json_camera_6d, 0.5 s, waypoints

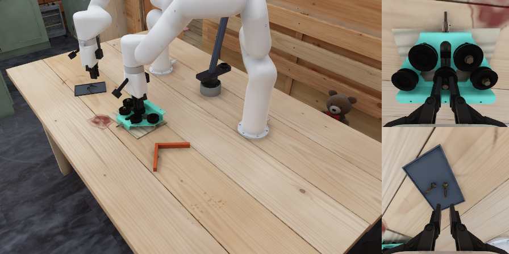R -457 -257 1505, 0 78 62, 19 -61 77, 16. L -216 -102 1313, 0 79 61, -69 -44 58, 13. Camera 810, 0 -79 -62
{"right": {"position": [-0.457, -0.257, 1.505], "rotation": [-0.982, -0.114, 0.150, 0.188, -0.611, 0.769], "gripper": 0.016}, "left": {"position": [-0.216, -0.102, 1.313], "rotation": [-0.722, 0.423, -0.547, -0.691, -0.437, 0.575], "gripper": 0.013}}

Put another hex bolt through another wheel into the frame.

{"right": {"position": [-0.457, -0.258, 1.505], "rotation": [-0.982, -0.114, 0.150, 0.188, -0.611, 0.769], "gripper": 0.016}, "left": {"position": [-0.217, -0.099, 1.315], "rotation": [-0.722, 0.423, -0.547, -0.692, -0.438, 0.574], "gripper": 0.000}}
